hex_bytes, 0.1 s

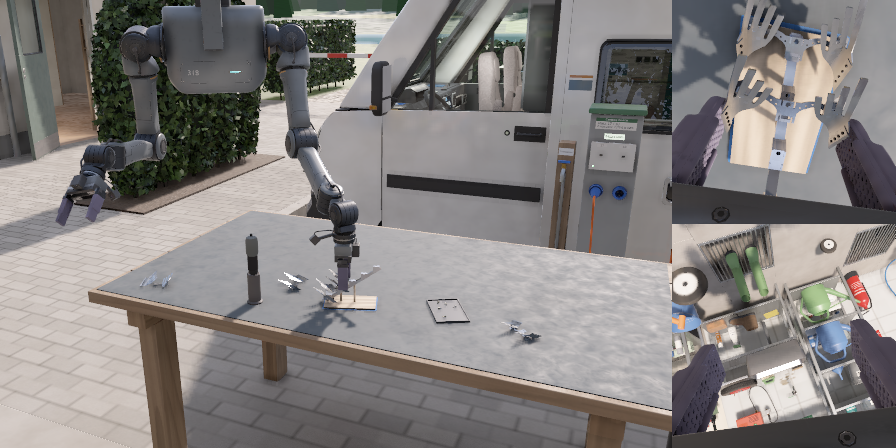R -714 508 1631, -12 65 -75, 93 -19 -31, 94. L 16 744 1734, 0 100 0, 10 0 99, 83. Base. Camera 820, 0 31 95, 100 1 0

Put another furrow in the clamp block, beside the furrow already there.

800800800800800800000800800800800800800386800800800
